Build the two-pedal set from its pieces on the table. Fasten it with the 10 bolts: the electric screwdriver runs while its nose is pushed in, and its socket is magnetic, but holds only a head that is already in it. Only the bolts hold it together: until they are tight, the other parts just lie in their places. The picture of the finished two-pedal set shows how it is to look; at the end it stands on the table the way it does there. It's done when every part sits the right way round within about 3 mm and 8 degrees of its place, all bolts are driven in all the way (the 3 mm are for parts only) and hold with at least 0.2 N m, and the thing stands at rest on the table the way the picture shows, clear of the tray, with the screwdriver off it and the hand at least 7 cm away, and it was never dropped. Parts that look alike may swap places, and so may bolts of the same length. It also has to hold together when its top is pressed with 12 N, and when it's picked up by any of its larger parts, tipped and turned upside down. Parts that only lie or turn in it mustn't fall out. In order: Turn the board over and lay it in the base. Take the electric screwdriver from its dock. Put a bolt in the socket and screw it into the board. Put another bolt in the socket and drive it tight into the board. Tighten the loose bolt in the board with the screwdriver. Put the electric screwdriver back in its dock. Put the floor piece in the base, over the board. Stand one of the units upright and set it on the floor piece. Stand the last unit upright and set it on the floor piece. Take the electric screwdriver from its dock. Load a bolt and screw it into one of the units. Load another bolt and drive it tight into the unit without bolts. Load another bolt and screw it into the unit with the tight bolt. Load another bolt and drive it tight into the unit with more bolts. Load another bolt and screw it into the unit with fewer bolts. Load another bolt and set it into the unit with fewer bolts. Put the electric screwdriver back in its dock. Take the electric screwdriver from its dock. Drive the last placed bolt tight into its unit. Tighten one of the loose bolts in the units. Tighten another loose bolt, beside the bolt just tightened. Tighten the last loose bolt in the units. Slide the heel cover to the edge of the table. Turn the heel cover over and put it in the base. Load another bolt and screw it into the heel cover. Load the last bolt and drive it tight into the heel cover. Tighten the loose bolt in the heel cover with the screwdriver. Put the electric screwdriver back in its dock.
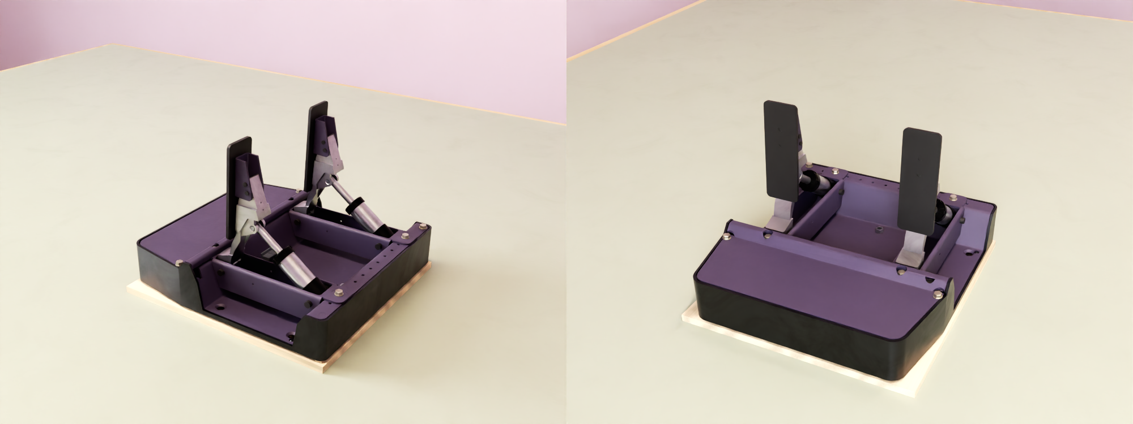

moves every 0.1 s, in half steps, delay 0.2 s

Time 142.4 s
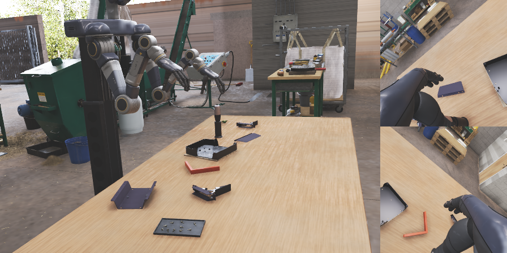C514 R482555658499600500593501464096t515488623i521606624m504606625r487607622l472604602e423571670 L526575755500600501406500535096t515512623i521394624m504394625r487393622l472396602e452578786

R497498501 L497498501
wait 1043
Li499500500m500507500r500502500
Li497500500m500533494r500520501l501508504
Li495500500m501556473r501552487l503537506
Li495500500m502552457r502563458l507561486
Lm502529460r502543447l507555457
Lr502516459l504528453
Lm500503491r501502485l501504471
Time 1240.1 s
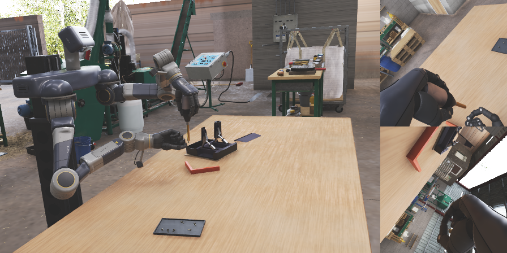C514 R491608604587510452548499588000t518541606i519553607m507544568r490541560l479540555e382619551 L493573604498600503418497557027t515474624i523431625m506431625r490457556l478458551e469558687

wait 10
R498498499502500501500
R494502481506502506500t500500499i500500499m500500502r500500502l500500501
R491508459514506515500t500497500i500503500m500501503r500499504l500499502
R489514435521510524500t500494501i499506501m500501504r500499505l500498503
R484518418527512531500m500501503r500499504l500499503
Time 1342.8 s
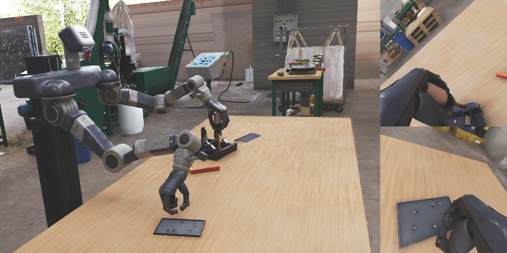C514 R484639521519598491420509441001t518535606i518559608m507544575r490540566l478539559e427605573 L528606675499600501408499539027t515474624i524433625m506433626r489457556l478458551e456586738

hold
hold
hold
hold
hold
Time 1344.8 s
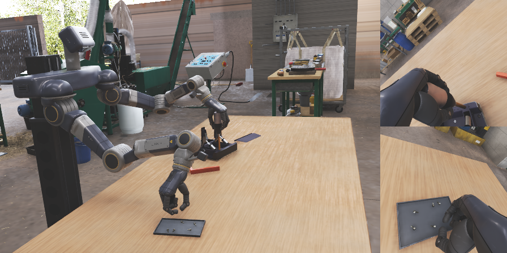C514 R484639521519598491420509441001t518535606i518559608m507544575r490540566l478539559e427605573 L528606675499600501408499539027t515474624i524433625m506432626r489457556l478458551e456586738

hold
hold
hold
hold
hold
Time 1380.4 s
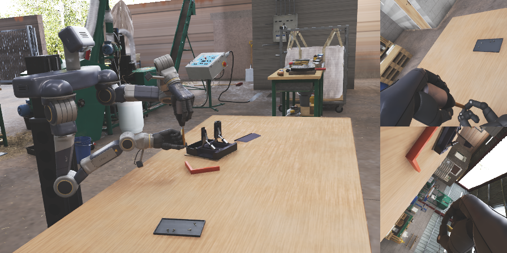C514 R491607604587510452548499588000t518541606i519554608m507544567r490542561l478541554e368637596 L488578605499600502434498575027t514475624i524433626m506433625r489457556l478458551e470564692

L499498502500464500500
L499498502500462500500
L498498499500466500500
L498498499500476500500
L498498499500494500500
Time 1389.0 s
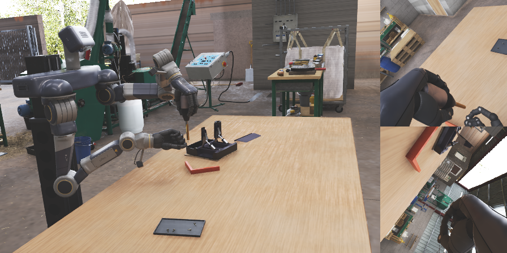C514 R491607604587510452548499588000t517542606i519552607m507544567r490542561l478541554e367637596 L493572604498600502419498558027t515475624i524433625m506433625r489457556l478458551e469558688

hold
hold
hold
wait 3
L499488516500494500500
L502476537500486500500
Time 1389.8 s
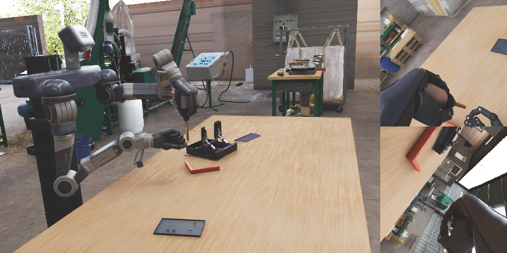C514 R491607604587510452548499588000t517542606i519552607m507544567r490542561l478541554e367637596 L493572604498600502419498558027t515475624i524433625m507433625r489457556l478458551e469558688

L505464559500476500500m499508497
L507458577500470500500t503479494e503476541
L510462588500464500500
L510470594500462500500e499466565
L510484599500460500500e491450586
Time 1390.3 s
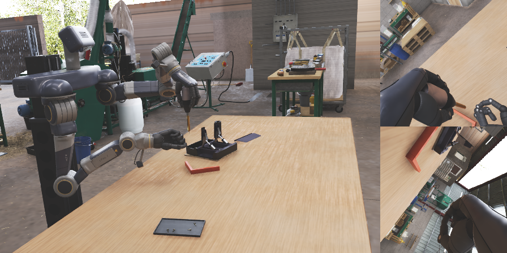C514 R491607604587510452548499588000t517542606i519552607m507544567r490542561l478541554e367637596 L494565618498600501409498541027t515475624i524433625m506433625r489457556l478458551e470555694

L510496605500458500500e482444595
L510506607502458501500e477456591
L510512605502458501500e474468582
L513520602500458500500e475488574
L514526600500460500500
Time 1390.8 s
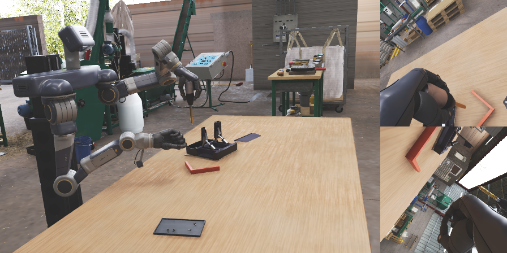C514 R491607604587510453548499588000t517542606i519552607m507544567r490542561l478541554e367636596 L497564646498600500400498503027t515475624i524433625m506433625r489457556l478458551e466544717

L513532598502460501500
L514536596502460501500t502480494e479520554
L512544589500464500500
L511552584500466500500e474516552
L511558580502468501500e472514550
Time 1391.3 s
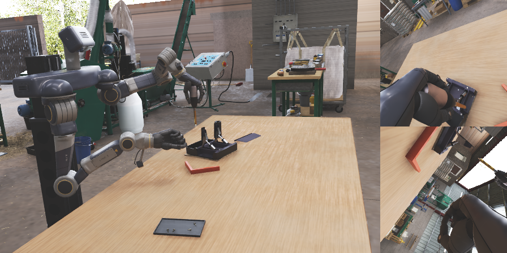C514 R491607604587510453548499588000t517542606i519552607m507544567r490542561l478541554e368637596 L502575675499600499407498463027t515475624i524433625m506433625r489457556l478458551e459548738

L508560575502470501500e470510545
L506558557500476500500t501480494e474504533
L502550537500484500500e481496523
L499546516500492500500e492502512
L496548505
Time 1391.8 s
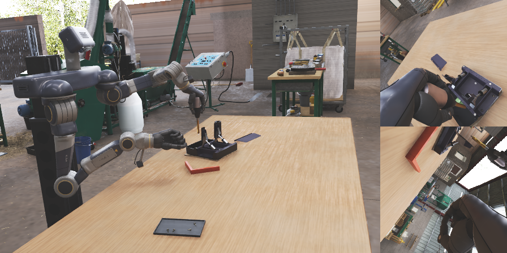C514 R491607604587510453548500588000t517542606i519552607m507544567r490542561l478541554e368637596 L504591693498600498419498441027t515475624i524433625m506433625r489457556l478458551e451549749

L496540499
L497526497
L495512496
hold
L498496499
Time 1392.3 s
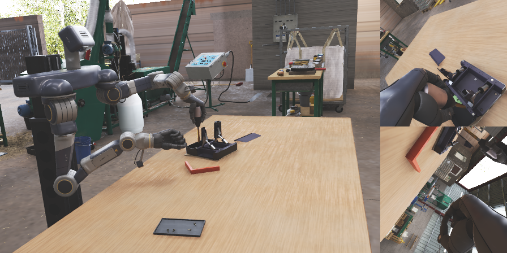C514 R491607604587510452548500588000t517542606i519552607m507544567r490542561l478541554e367636596 L504601693498600498420497440027t515475624i524433625m506433625r489457556l478458551e451554750

L498496499
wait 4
R497498497
R498498480509504505500t501500500i500501500m500500502r500499501l500499501
R499498460518510510500t500497501i499503501r500499503l500500502
R499498434526516515500t501492501i499508501r500498504l500500503
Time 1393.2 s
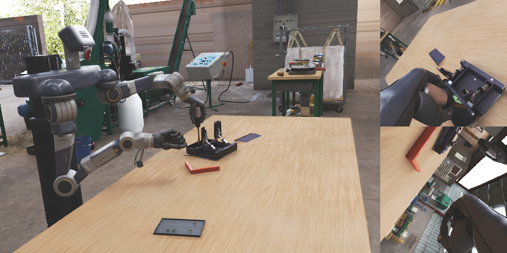C514 R491607603587512452549498587000t517542606i519552607m507544568r490541561l478540555e368636596 L504601693498600498420498441027t515475624i524433625m506433625r489457556l478458551e451554750

R500498413535520521500t500495501i499504501m499500502
R500500403541522523500t500493500i499506500m499500502r500500502
R500504401541522523500m500500502r500501502l501499502
R500510401542522525500m500500502
R500516401542522525500m500500502r500500501l500499501
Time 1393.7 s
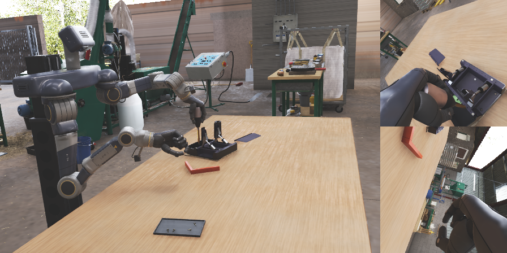C514 R491609583574541446563484576002t518534606i518559608m506544571r490540565l478540558e375636588 L504601693498600498420498441027t515475624i524433625m506433625r489457556l478458551e451554750

R502518403541522523500m500500502l500499501
R502520403541522523500m500500502
R502520403540522524500
R502522403538522524500
R502524403538522524500
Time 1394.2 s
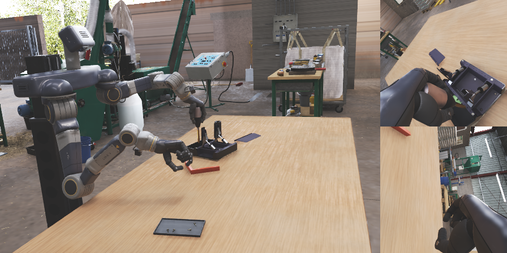C514 R492615557550575457582476553005t517532606i518562608m506544574r490540566l479539560e386631574 L504601693498600498420498441027t515475624i524433625m506433625r489457556l478458551e451554750

R499528404539522522500
R502528403539522522500
R504530402539522522500e533450442
R504534404537520521500 Le501494496
R503540406535520521500
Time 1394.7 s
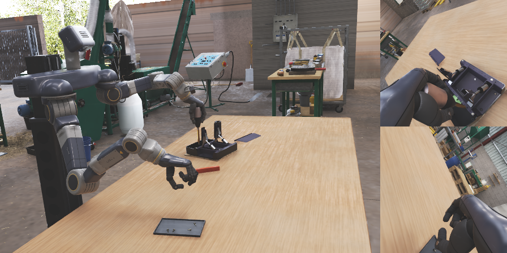C514 R492624531524595481595482526005t517532606i518562608m506543574r490540566l479539560e396621560 L504601693498600498420498441027t515475624i524433625m506433625r489457556l478458551e451554750

R503540417531518519500
R505540425530516519500
R501538435525514515500
R499532447519512511500
R498522463514510509500
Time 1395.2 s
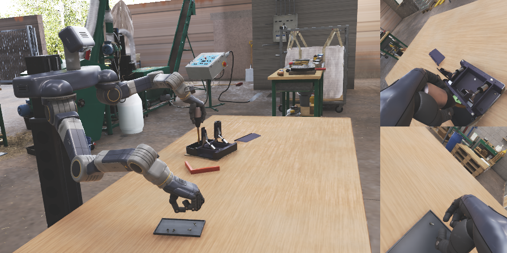C514 R493636507503599513600497504005t517532606i518562608m506543574r490540566l479539560e408601545 L504601693498600499420498441027t515475624i524433625m506433625r489457556l478458551e451553750

R497508484
hold
hold
hold
Li499510497
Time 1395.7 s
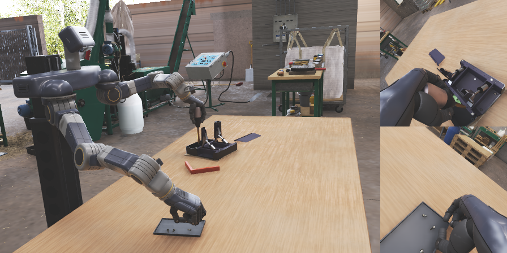C514 R493638503499598519600501500005t517532606i518562608m506543574r490540566l479539560e411593543 L504601693498600498420498441027t515475624i524433625m506433625r489457556l478458551e451553750

hold
hold
hold
hold
hold
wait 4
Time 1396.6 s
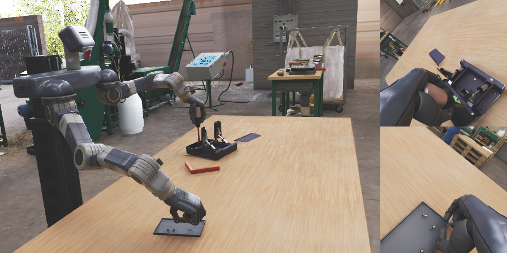C514 R493639503499598519600501500005t517532606i518562608m506543574r490540566l479539560e411593543 L504601693498600499420498441027t515475624i524433625m506433625r489457556l478458551e451553750

hold
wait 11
Li498510497
hold
hold
hold
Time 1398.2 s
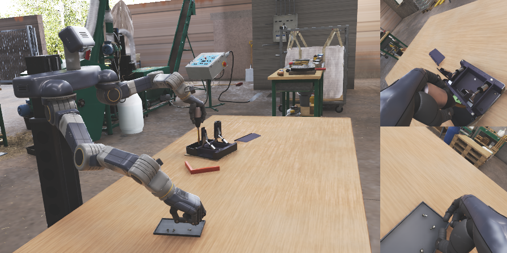C514 R493639503499598519600501500005t517532606i518562608m506543574r490540566l479539560e411593543 L504601693498600499420498441027t515475624i524433625m506433625r489457556l478458551e451553750

hold
hold
hold
hold
hold
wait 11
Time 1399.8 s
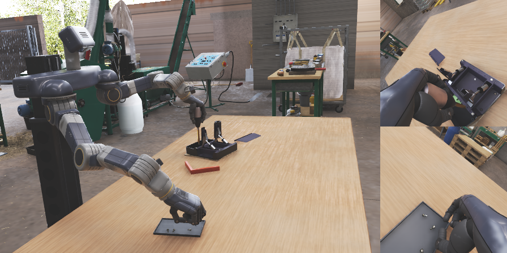C514 R493639503499598519600501500005t517532606i518562608m506543574r490540566l479539560e411593543 L504601693498600499420498441027t515475624i524433625m506433625r489457556l478458551e451553750

hold
hold
hold
hold
hold
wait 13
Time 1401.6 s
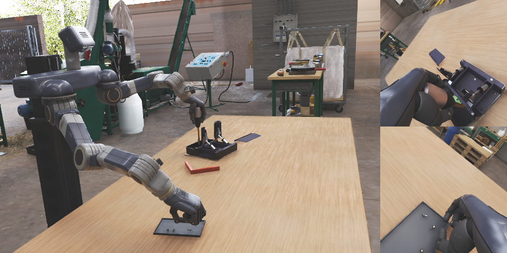C514 R493639503499598519600501500005t517532606i518562608m506543574r490540566l479539560e411593543 L504601693498600499420498441027t515475624i524433625m506433625r489457556l478458551e451553750

hold
hold
hold
hold
hold
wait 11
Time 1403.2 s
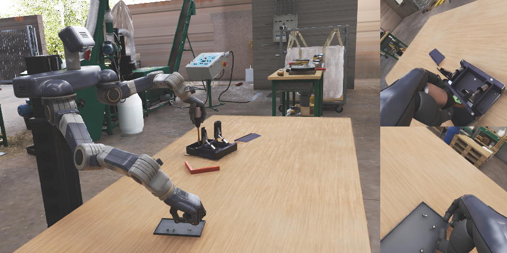C514 R493639503499598519600501500005t517532606i518562608m506543574r490540566l479539560e411593543 L504601693498600499420498441027t515475624i524433625m506433625r489457556l478458551e451553750

hold
hold
hold
hold
hold
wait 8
